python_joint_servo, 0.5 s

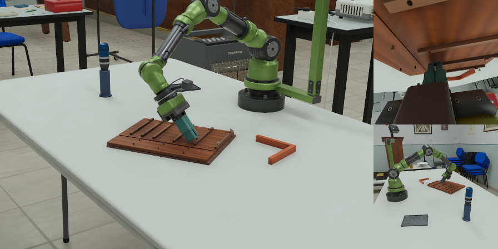R joints 1 55 18 73 -2 81 35, 455 196 38, -31 51 -80, -85 -53 -1, 6. Camera 1341 1396 598, -55 -76 -33, -81 58 2
arm.servo_j([0.023, 0.962, 0.312, 1.280, -0.040, 1.412, 0.611])
arm.gripper.move(0.006)

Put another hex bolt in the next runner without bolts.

arm.servo_j([0.022, 0.968, 0.311, 1.279, -0.037, 1.406, 0.610])
arm.gripper.move(0.000)
